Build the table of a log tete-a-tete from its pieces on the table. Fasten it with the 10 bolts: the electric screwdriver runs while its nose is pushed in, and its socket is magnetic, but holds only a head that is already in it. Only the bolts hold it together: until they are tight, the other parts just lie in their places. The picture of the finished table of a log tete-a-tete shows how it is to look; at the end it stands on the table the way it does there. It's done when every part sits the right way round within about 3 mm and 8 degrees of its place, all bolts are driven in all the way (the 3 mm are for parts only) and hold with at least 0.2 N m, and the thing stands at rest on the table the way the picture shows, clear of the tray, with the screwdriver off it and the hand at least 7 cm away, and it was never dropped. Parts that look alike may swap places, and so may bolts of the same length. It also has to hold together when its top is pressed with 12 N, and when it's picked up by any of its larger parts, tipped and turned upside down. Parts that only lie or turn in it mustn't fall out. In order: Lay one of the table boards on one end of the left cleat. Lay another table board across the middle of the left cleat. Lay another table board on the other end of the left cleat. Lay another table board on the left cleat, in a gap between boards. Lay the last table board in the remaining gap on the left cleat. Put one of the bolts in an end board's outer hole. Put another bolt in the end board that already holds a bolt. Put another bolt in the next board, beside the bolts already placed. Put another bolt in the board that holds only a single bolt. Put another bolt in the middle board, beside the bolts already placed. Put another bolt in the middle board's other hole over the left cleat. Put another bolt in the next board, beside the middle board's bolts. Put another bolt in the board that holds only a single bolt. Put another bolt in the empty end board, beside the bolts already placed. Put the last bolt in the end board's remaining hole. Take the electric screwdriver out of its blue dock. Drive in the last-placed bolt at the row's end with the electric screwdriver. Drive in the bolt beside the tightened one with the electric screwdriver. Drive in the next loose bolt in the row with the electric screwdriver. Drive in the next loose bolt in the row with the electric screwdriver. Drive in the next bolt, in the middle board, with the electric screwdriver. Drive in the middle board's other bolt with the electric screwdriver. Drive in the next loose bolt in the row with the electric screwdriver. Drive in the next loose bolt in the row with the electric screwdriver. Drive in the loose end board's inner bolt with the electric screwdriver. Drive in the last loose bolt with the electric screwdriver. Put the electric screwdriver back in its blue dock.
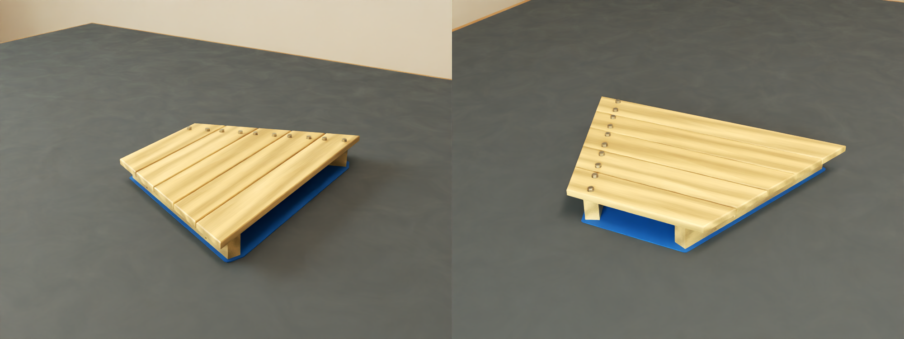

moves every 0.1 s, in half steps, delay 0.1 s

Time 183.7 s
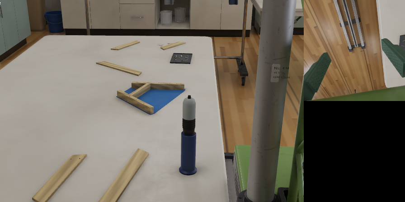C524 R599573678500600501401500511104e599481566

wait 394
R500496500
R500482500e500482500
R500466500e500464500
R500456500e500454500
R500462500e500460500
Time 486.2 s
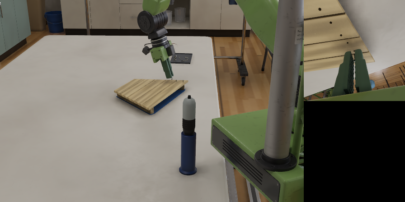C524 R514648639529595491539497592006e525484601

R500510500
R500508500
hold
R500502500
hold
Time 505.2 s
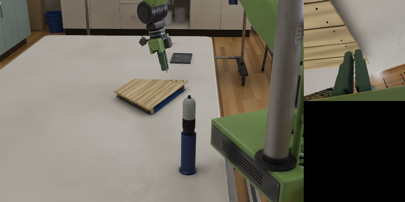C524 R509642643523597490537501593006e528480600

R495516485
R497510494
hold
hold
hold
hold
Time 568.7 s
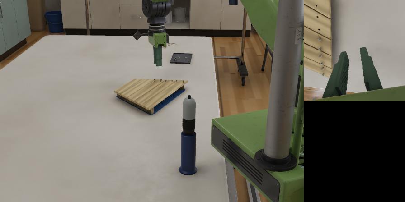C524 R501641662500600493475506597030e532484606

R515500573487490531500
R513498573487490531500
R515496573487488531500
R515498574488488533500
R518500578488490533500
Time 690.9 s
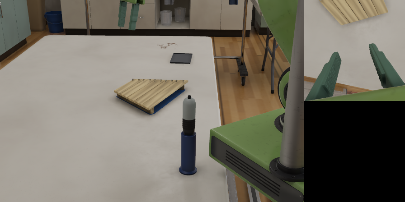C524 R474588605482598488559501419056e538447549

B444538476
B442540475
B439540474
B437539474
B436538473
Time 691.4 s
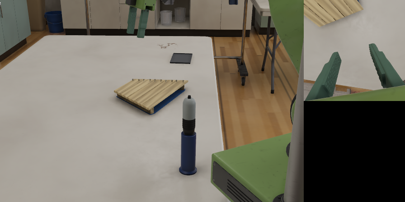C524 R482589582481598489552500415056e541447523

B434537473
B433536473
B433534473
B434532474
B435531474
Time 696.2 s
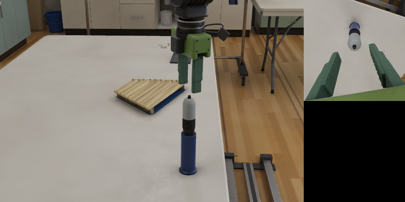C524 R518599490499600500541500409056e549451419

hold
R500500500
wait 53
R500502500
R500512500
R498526498
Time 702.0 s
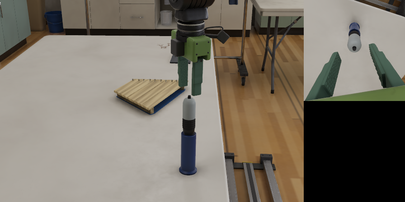C524 R518601490499600500541500409056e548451420

R498546498
R500564498
R500572500
R500570500
R500558500
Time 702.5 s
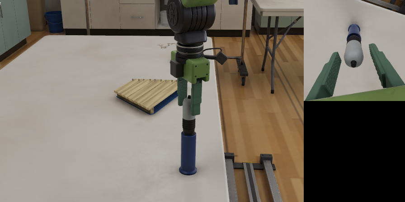C524 R518615490499600500541500409056e545457427

R502544500
R502526500
R500516502
R500508500
hold
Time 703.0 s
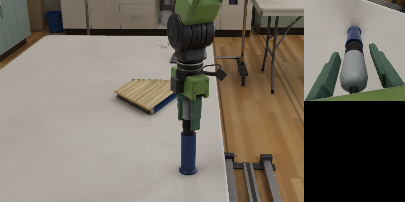C524 R518624490499600500541500409056e542462434

hold
R500498500500500500460
R500500500500500500460
R500500500500500500460
R500500502500500500460
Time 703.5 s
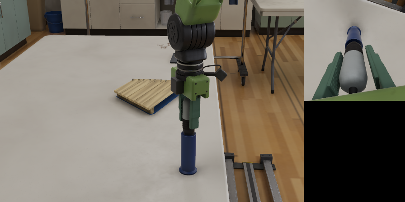C524 R518623490499600500541500409035e542462434

R500500500500500500490
R500500500500500500490
R500500500500500500490
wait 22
R500498500
R502492500
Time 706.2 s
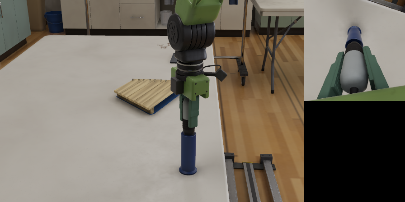C524 R518624490499600500541500409032e542463434

R502482500
R502466502
R500452502
R500438502
R498430498
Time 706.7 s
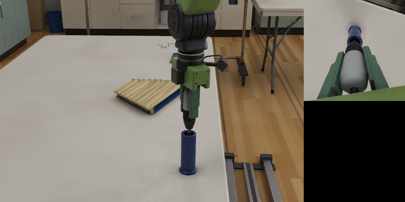C524 R518616491499600500541500409032e544459430

R498430500
R498430502
R499430504
R499432504500498500500
R497442519500494500500
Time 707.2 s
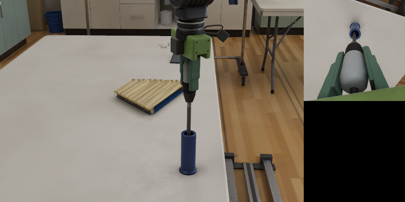C524 R518597491499600500541500409032e549451419

R496452535500490500500
R493466554500486500500
R490474567500484500500
R487484577500480500500
R488492581500478500500
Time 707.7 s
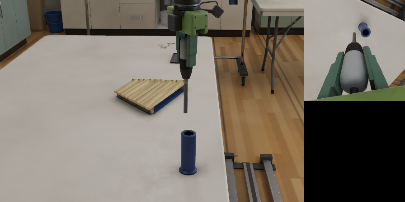C524 R516587504499600499551500414032e550451419

R488500583500480500500
R488504583502480500500
R488506581502480500500
R489508577502480500500
R490510571502480502500
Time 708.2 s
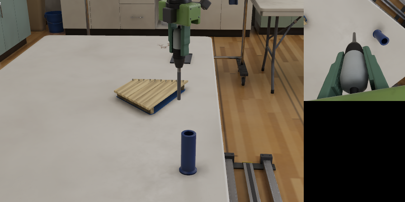C524 R513588527500600499568499427032e547463436

R490510561500482502500
R492508546500488500500
R495508529500494500500
R498504513502496500500
hold
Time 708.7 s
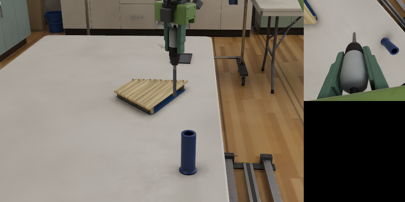C524 R511590538500600499575500434032e545470444

hold
R500498500
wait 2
B503500501
B511498503
B522495507
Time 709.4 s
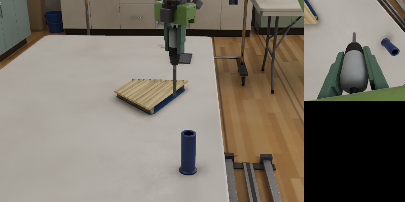C524 R511590538500600500575500434032e545470444

B534492510
B544489513
B552486516
B558485517
B562483519
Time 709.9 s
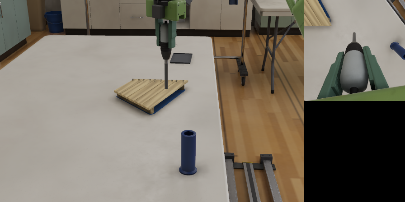C524 R503590557500600500578500438032e541470467

B563481519
B562481519
B559481518
B555482517
B548484515
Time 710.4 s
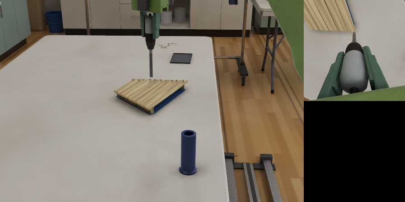C524 R493590582500600499582500443032e537470492

B538486513
B528489509
B517493505
hold
hold
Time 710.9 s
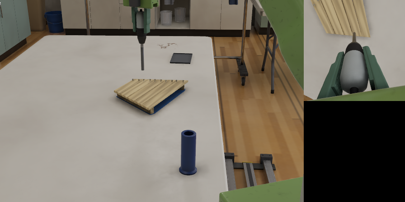C524 R486591598500600499584500446032e534470510

hold
hold
hold
hold
hold
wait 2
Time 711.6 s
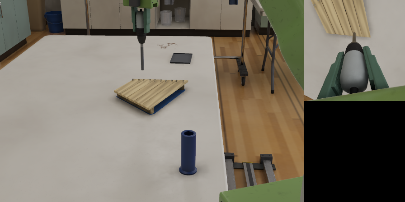C524 R486590598500600500584500446032e534470510

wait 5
R497498507500498500500
R495498515500496500500
R489502530500492500500
R485506543500488500500
R482510556500484500500
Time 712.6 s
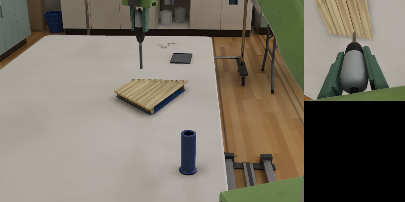C524 R485590602500600499587500450032e533472512

R481514562500482500500
R479516567500482500500
R476520569500482500500
R476522571500480502500
R478526573502480502500
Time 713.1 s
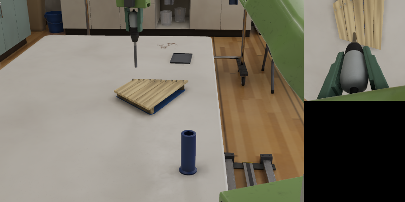C524 R479595620500600499594499465032e528486524

R480528573502482500500
R478532571500482500500
R479538565500482500500
R482544556502484502500
R487542541502488502500
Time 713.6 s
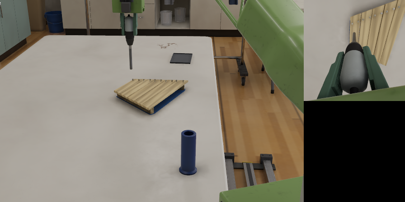C524 R474604638501600499598499482032e523507538

R493538528500492500500
R497530515
R497522505
R500508500
R500500498
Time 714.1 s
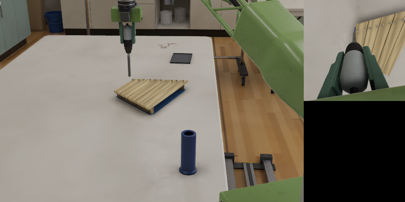C524 R472612643500600499599499486032e521519544

hold
hold
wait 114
R506498501
R516500499
R520502498
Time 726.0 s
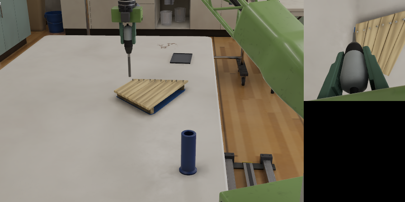C524 R473613643500600499599499486032e521518544

R514506498
R506508499
R502510500
R500510500
R500512502
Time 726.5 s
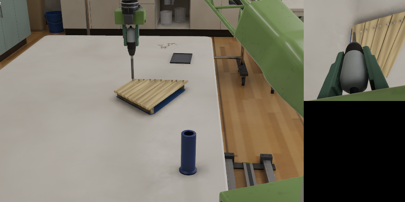C524 R475615643500600499599499486032e523517544

R500510500
R500512500
R498512500
hold
R500510500
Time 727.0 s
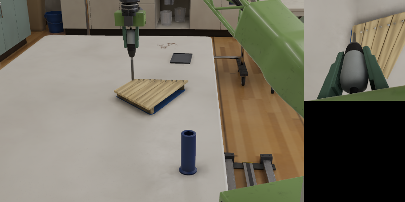C524 R475616643501600499599499486032e522518545

hold
hold
hold
hold
R500510500
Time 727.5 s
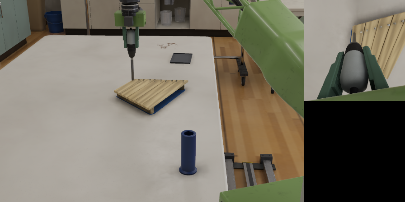C524 R475616643500600499599499486032e523518545

hold
hold
hold
hold
hold
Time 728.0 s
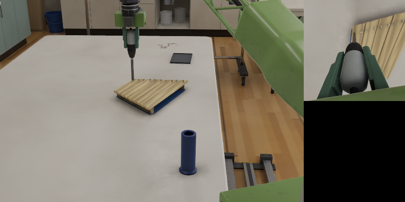C524 R475617643500600499599499486032e523518545

hold
R500510500
hold
hold
hold
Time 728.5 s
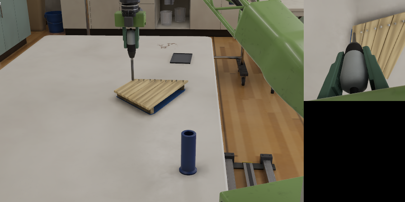C524 R475617643500600499599499486032e523518545

hold
hold
hold
R500510500
hold
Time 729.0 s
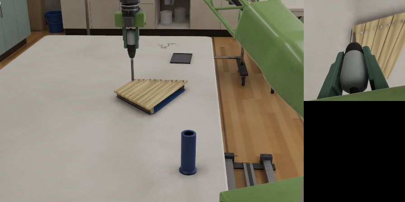C524 R475617643500600499599499486032e523518545

hold
R500510502
hold
hold
R500510500
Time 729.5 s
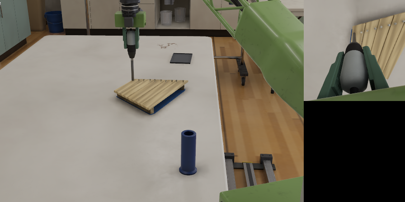C524 R475617643500600498599499486032e523519545

hold
hold
hold
hold
hold
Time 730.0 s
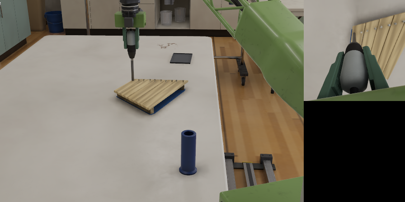C524 R475617643500600499599499486032e523519545

hold
R500510500
hold
hold
hold
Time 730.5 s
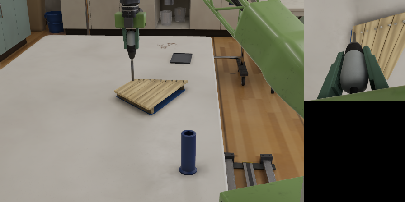C524 R475618643500600499599499486032e523519545

hold
hold
hold
hold
hold
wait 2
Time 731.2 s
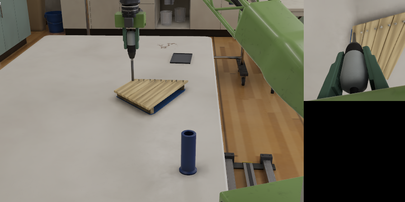C524 R475618643500600499599499486032e523519545

hold
R500502500
R500484500
R506472499
R516472497
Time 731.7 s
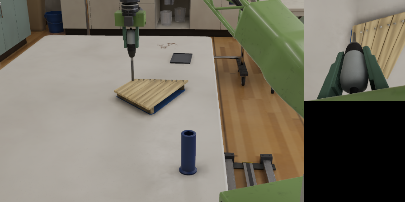C524 R475616643500600499599499486032e523518545

R520476497
hold
hold
hold
hold
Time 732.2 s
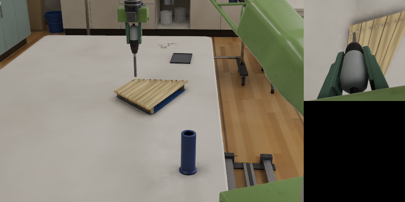C524 R478612642500600499599499486032e525514543

hold
hold
hold
hold
hold
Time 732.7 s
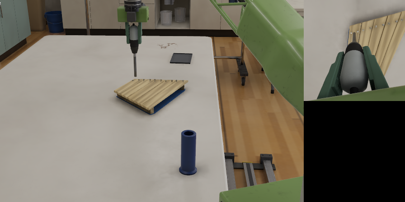C524 R478612642500600499599499486032e525515543

hold
hold
hold
hold
hold
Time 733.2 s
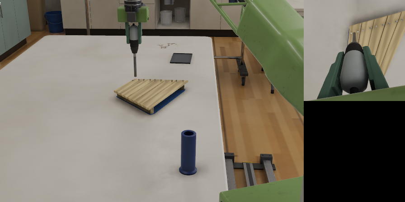C524 R478612642500600499599499486032e525515543

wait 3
R508500501
R516500499
R518504499
R512506498
R506510499
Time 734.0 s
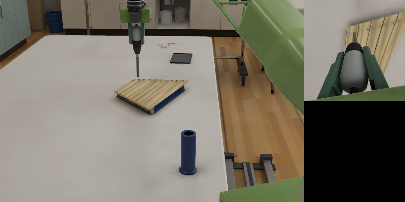C524 R481613642500600499599500486032e526513543

R504508499
R502510500
R500510500
R500512500
R500516500
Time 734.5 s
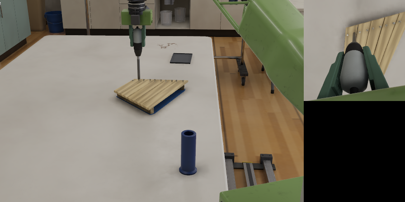C524 R481615642500600499599500486032e526514544

R500514500
hold
R500512500502500500500
hold
hold
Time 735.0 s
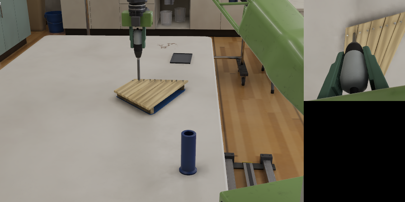C524 R481616642500600499599500486032e526514544

R500510502
hold
hold
R500510500
hold
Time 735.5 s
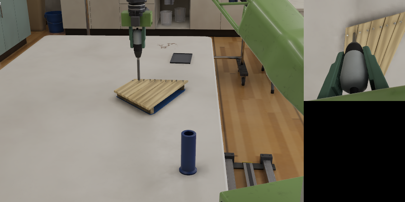C524 R481616642500600499599500487032e526514544

hold
hold
R500510502
hold
hold
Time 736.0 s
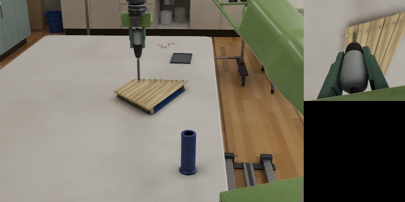C524 R481617642500600499599500487032e526514544

R500510500
hold
hold
R500510502
hold
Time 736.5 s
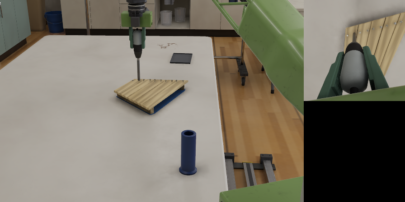C524 R481617642500600499599500487032e526514544

hold
hold
hold
hold
R500510502
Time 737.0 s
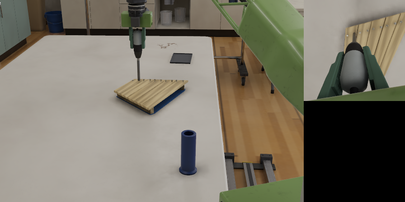C524 R481617642500600499599500487032e526515544

hold
hold
hold
hold
hold
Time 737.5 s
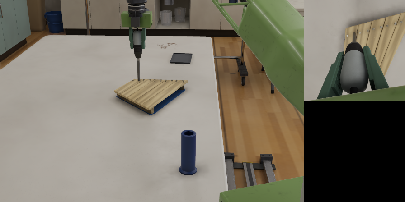C524 R481617642500600498599500487032e526515544

R500510500
hold
R500510502
hold
hold
